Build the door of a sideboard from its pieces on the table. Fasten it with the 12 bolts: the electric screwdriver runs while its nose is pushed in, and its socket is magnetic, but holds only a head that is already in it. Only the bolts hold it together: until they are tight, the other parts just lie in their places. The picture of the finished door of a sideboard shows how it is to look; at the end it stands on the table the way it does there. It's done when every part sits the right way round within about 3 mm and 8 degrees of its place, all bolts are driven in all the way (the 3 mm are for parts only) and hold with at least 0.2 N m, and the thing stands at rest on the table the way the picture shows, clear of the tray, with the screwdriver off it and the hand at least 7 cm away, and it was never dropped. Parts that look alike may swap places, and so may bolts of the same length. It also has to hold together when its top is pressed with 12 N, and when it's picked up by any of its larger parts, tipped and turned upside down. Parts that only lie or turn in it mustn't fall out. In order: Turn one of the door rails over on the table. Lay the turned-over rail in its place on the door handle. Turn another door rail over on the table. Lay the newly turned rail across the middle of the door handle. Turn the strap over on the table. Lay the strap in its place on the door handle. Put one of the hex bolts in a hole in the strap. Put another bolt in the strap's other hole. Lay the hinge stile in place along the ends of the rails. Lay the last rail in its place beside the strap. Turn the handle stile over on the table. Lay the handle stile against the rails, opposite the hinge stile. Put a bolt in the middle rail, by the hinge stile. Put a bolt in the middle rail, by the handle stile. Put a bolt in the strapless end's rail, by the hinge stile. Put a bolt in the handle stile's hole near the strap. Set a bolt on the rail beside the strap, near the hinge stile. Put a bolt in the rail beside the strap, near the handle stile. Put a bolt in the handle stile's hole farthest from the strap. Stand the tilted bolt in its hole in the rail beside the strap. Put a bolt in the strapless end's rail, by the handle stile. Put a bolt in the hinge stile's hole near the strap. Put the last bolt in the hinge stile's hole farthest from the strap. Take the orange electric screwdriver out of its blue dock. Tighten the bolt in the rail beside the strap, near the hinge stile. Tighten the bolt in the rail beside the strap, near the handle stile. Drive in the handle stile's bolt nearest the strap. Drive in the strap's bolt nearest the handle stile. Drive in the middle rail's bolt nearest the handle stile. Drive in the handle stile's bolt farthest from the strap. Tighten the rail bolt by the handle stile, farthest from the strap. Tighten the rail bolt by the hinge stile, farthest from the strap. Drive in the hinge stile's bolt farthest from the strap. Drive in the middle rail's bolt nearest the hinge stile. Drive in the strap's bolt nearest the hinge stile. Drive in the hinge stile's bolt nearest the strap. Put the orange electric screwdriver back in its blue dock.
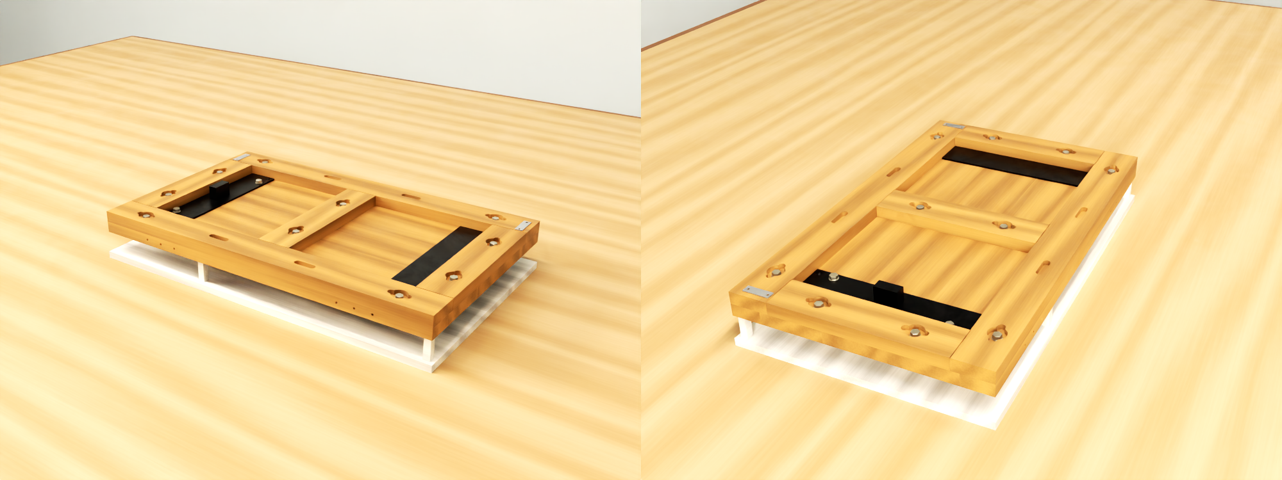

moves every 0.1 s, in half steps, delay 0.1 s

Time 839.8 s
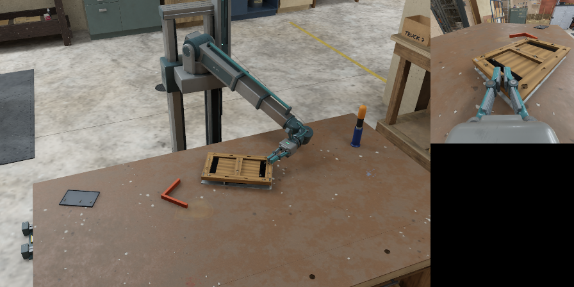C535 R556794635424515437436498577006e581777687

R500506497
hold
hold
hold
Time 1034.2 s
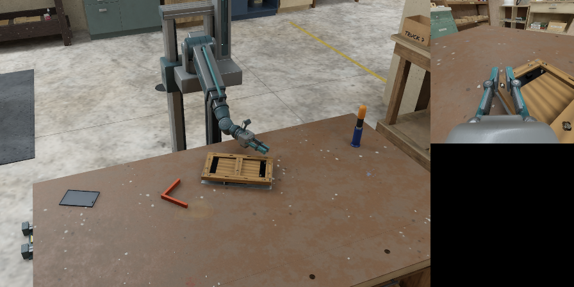C535 R547788647575517436436496423013e498767703

R428498474506496513500
R403496467508494519500
R384496462511492522500
R376498459512490524500
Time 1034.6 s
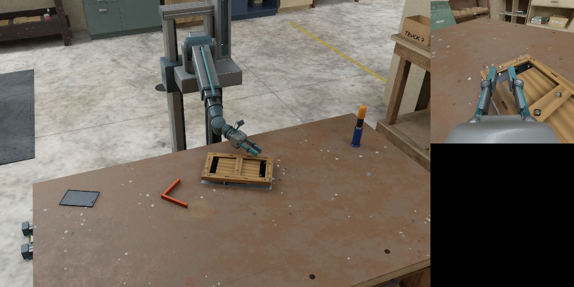C535 R536788643575525439438494422021e491763700

R373500458514492525500
R376502459512492527500
R374502460512492527500
R372500457511490525500
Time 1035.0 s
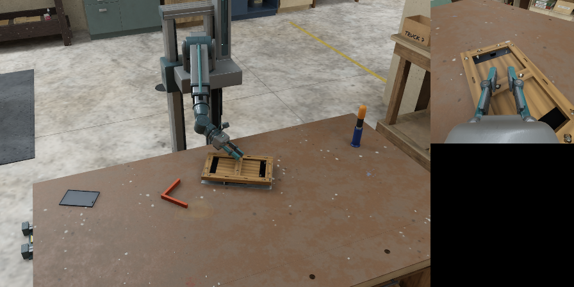C535 R515787636573540445444491418021e474757691

R369500457511492525500
R366498459511492525500
R365500462512492527500
R363498462512490527500
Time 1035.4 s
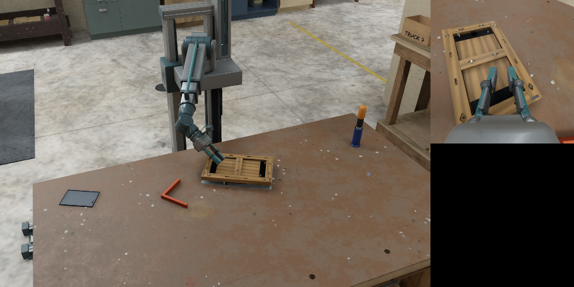C535 R492787629569554452449488415021e458751680

R366500459512490527500
R369498457511490525500
R373498456511492525500
R373498456511492525500
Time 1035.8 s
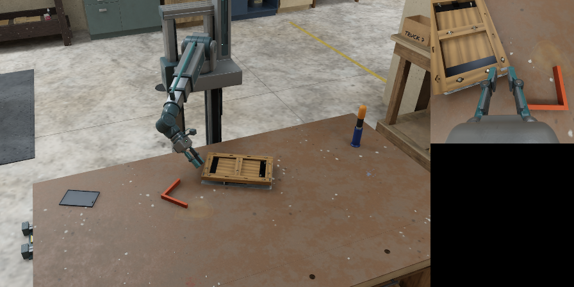C535 R469787622562567460456487411021e442745669

R374500457512492527500
R374502463512490527500
R374506463512490527500
R374510460511492525500
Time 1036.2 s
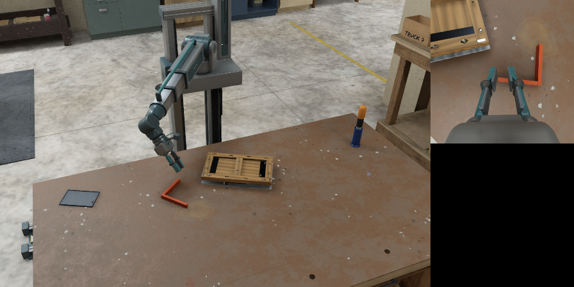C535 R445787614552579469463487408021e423739655

R373514456511492525500
R373514456512492524500
R369514454514490525500
R366512454512492527500
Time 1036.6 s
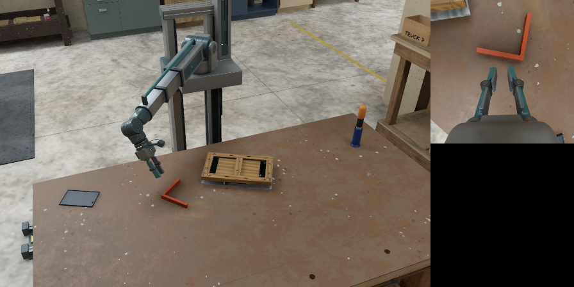C535 R424789607542588476470489405021e409737642

R368512452512492527500
R372512454511492525500
R373514458512490527500
R371516463512490527500
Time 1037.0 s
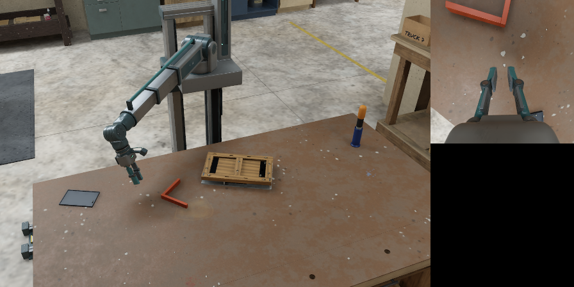C535 R402791599529594485476491403021e395736629

R370516461512490527500
R371512460511492525500
R372510457511492525500
R372510457511492525500
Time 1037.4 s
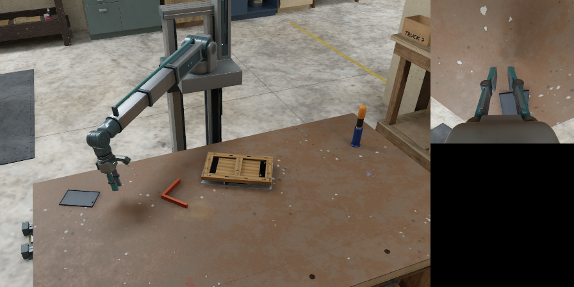C535 R382793593517598491482494402021e385736621

R380514460511492525500
R391522467511492522500
R419532479507494518500
R450542490
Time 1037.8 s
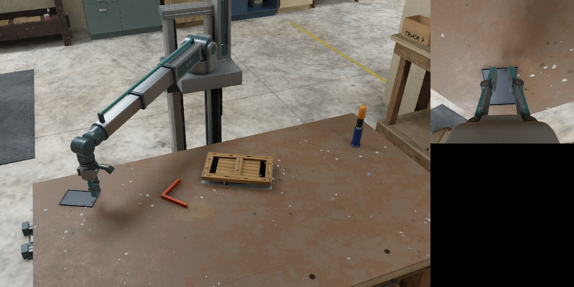C535 R363796586504600498487499401021e373737609

R477536498
hold
R498506501501500502500
hold
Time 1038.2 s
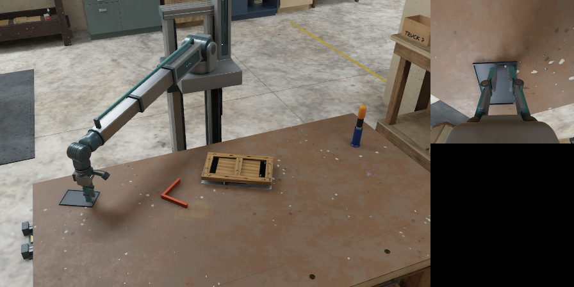C535 R358801585501600499488499401021e369742607

R502500499
hold
hold
hold
hold
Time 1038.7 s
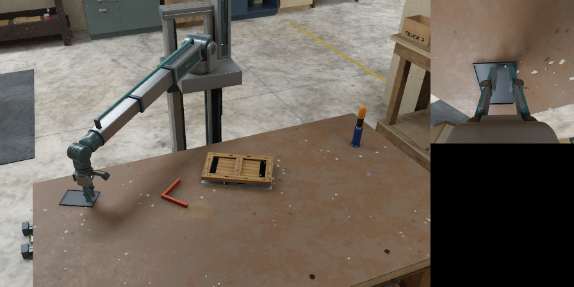C535 R358801585501600500488500401021e369742607

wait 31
R500502500
R497508500
R497516500501500502500
R496518498
R497516500
R497514500
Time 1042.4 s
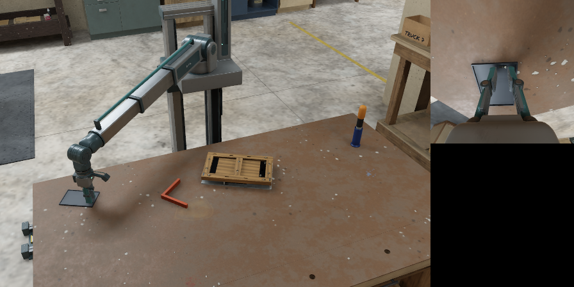C535 R358803585500600500488500401021e369744606

R498512501
hold
hold
hold
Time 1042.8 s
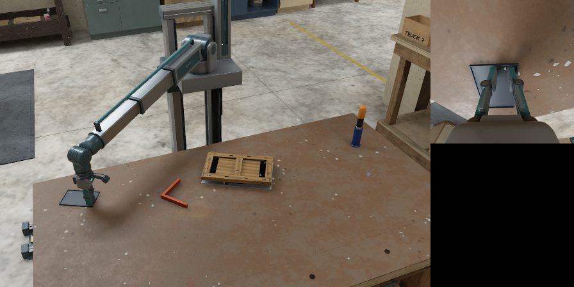C535 R357805585500600500488500401021e369746606

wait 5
R500504500500500500490
R500504500500500500490
R500504500500500500490
hold
hold
hold
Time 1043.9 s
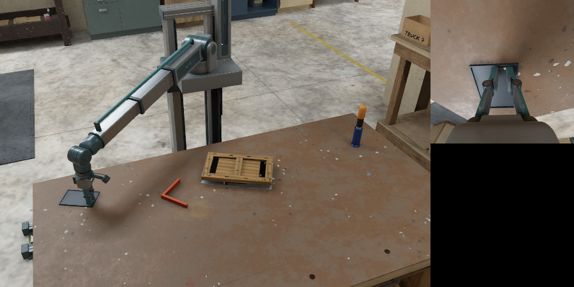C535 R357805585500600500488500401015e369746606

hold
R494502502
R488502505
R482500507
R478500508
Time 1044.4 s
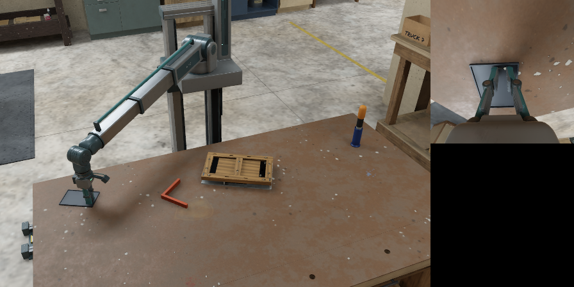C535 R356805586500600500488500401015e367746607

R477500509
R481500508
R487500506
R495500504500500500515
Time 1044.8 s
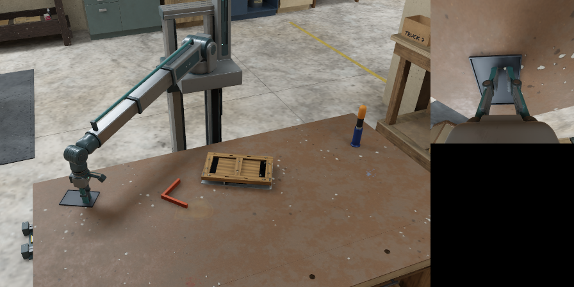C535 R353805587500600500488500401015e365746608

R498500501500500500505
hold
hold
hold
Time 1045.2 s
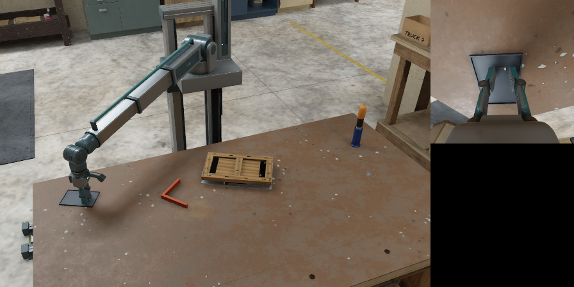C535 R352805587500600500488500401021e364746608

hold
R500496500
R500486500500502500500
R502478499500508500490
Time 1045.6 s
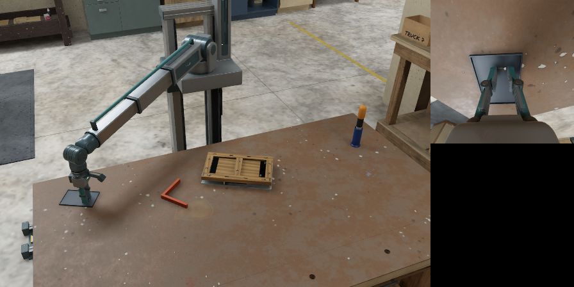C535 R352804587500600500488500401020e364745608

R502480499500522500500
R502490496500534500500
R500498494500542500500
R500500494500546500500
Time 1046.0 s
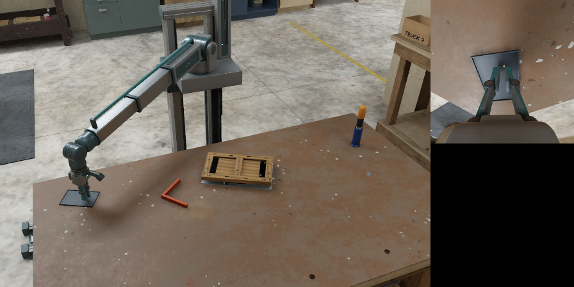C535 R353802587500600500475500403010e365743608

R500500494500546500500
R502498496500546500500
R502498496500546500500
R503498497500546500500
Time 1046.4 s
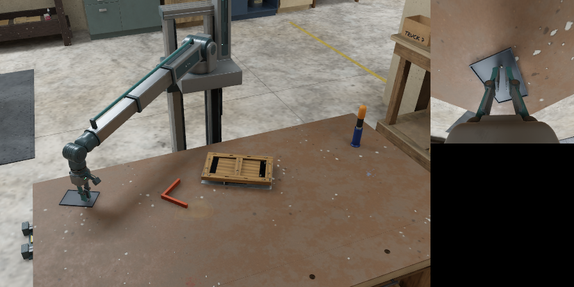C535 R353802586500600500450500413010e365743607

R502500496500544500500
R503500495501544502500
R502500493501544502500
R503500495500546500500
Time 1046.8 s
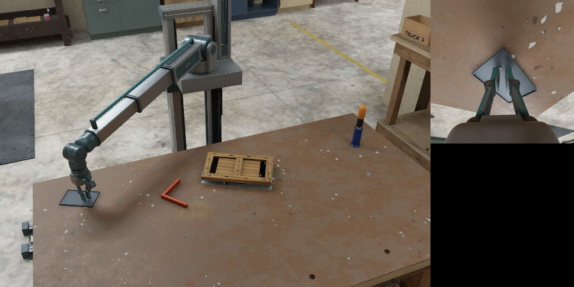C535 R353801585500600500429500429010e365743606

R502500496500546500500
R502500496500546500500
R502500496500544500500
R503500495500544500500
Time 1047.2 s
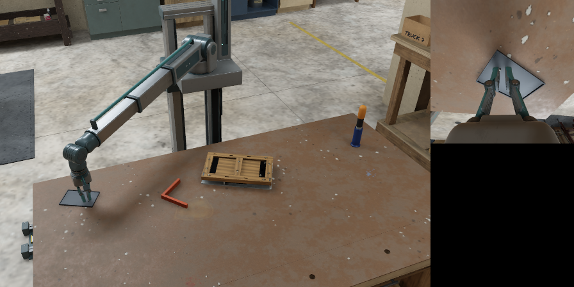C535 R354801584500600500411500454010e365743605

R503500495500544500500
R502500493500544500500
R502500493500546500500
R502500493500544500500
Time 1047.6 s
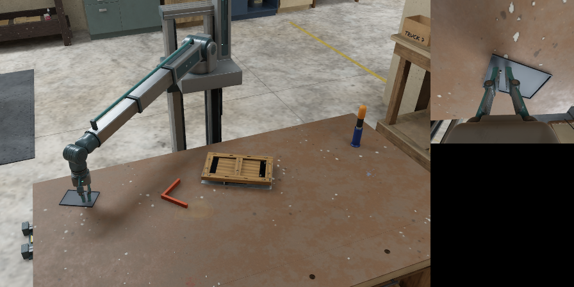C535 R354801583500600500403500475010e366743605

R503500495500542500500
R502500496500534500500
R502500499500522500500
hold
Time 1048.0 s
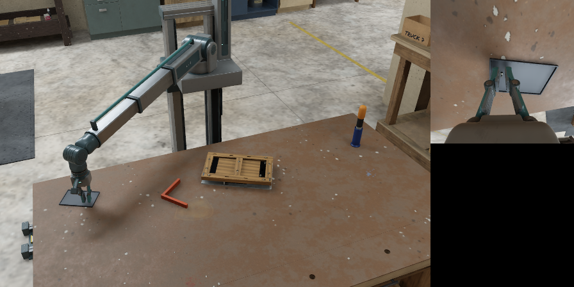C535 R355801582500600500400500499010e366743604

hold
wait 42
R500502500500502500500
R500510503500506500500
R500518506500510500500
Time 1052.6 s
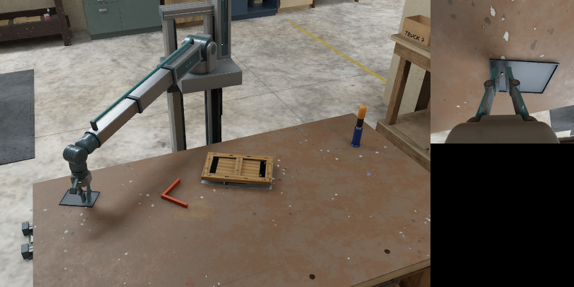C535 R355802582500600500400500501010e366743604

R500520506
R500518503
hold
hold
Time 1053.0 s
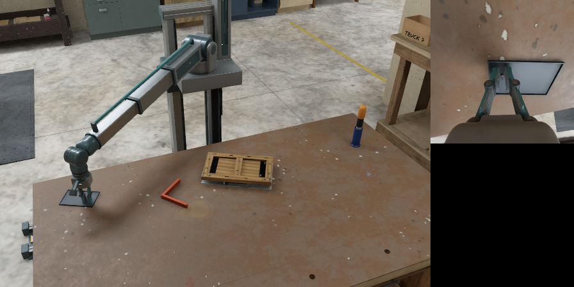C535 R355805583500600500400500505010e366745604

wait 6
R500502500500500500495
R500502500500500500495
R500502500500500500495
hold
hold
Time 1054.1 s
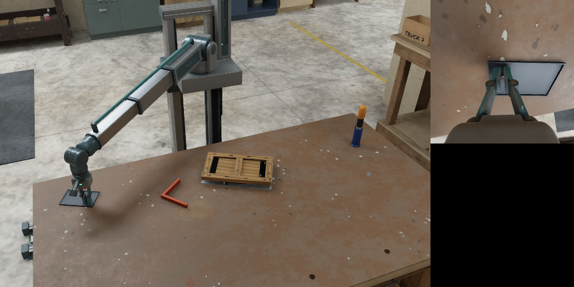C535 R355805583500600500400500505006e366746604

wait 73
R500492500
R503470503
R519456510495496497500
R549456524488488492500
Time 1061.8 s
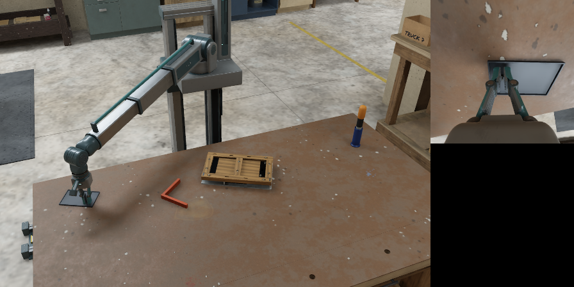C535 R355804583500600500400500505006e366745604

R581470539478482487500
R602478552472476482500
R611482560468474480500
R611486560468474480500
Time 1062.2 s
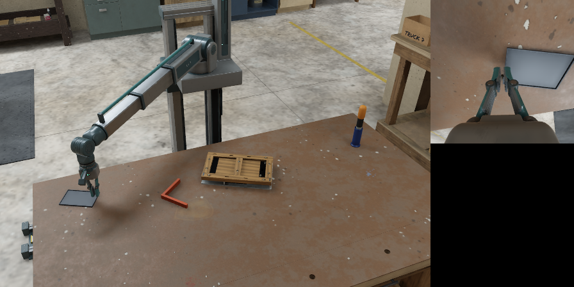C535 R368797590508599488400508494006e376739621

R611488560468474480500
R611490560468472478500
R614490563468472478500
R617490566468472478500
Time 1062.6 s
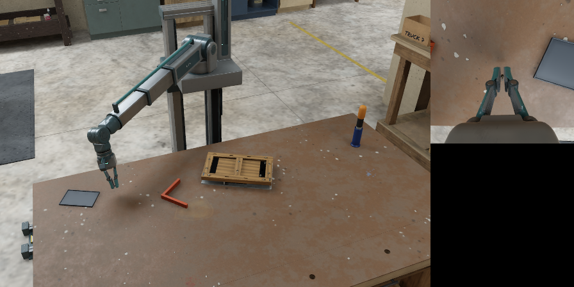C535 R384795599521594474403515479006e384739635

R619490566466474479500
R618488565466472479500
R618488565466472479500
R621488565469472479500
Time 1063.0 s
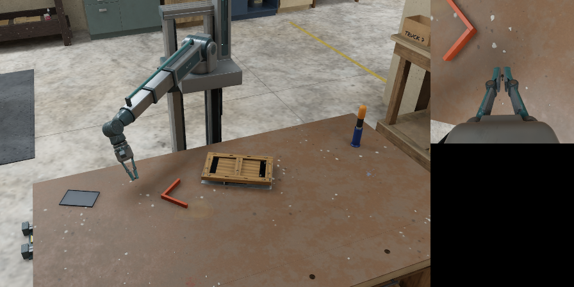C535 R407793612539583460412521458006e397743658

R624488565469472479500
R625486564469474479500
R623488564468474478500
R621488562468472478500
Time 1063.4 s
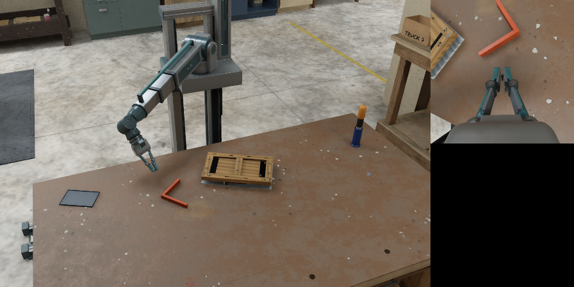C535 R427791623555569454423522440006e408748672

R620490564468472478500
R620488564468472480500
R618488565468472480500
R614486563468472480500
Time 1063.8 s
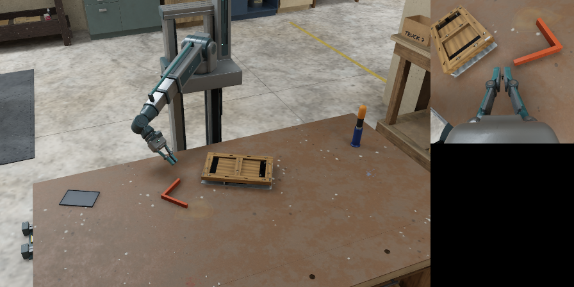C535 R448790634570553452436517425006e419754683

R615486565468472478500
R618486565468472478500
R622484567468472478500
R621482565469472479500
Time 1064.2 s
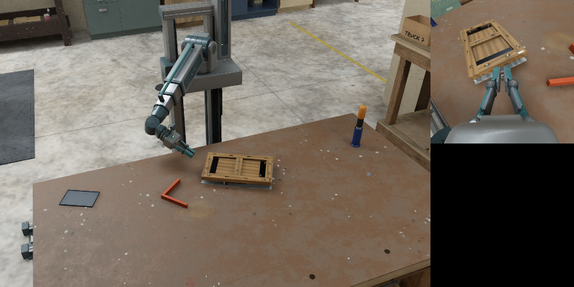C535 R465788644582537456449510414006e427759690

R607488558472476482500
R584504547477480485500
R557524533484486490500
R530538517
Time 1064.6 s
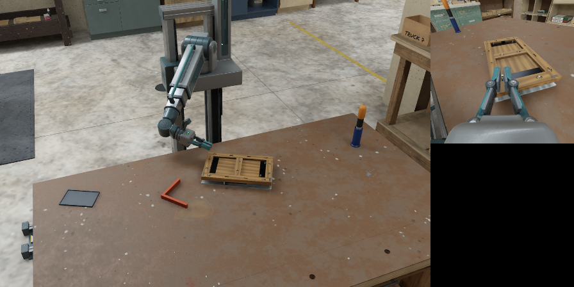C535 R485786655591519464464499407006e440766696

R511538507
R503526500499498498500
hold
hold
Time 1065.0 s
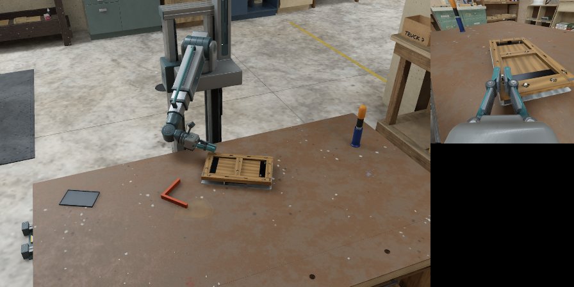C535 R487792656593516466466497406006e441771696

hold
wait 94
R500502500
R499508498
R497512497
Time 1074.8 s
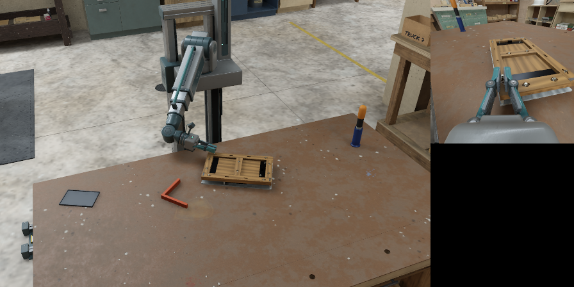C535 R487792656593516466466497406006e441771696

R497514497
R497512497
R499508498
hold
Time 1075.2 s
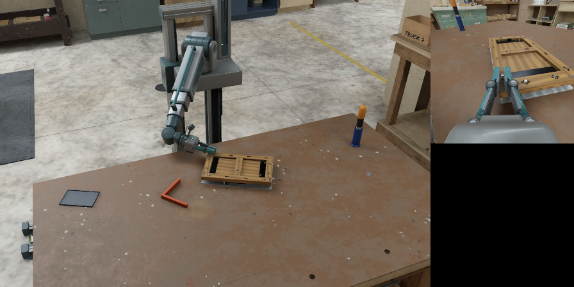C535 R487794656593516466466497406006e441773695

hold
hold
hold
hold
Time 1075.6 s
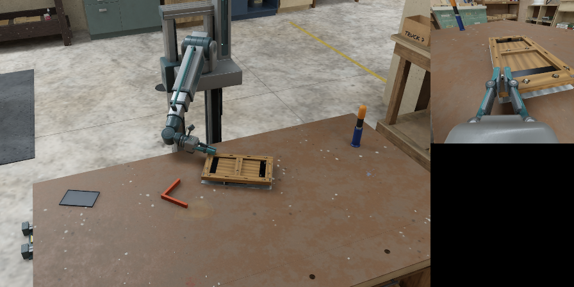C535 R487795656593516466466497406006e441773695

hold
hold
hold
hold
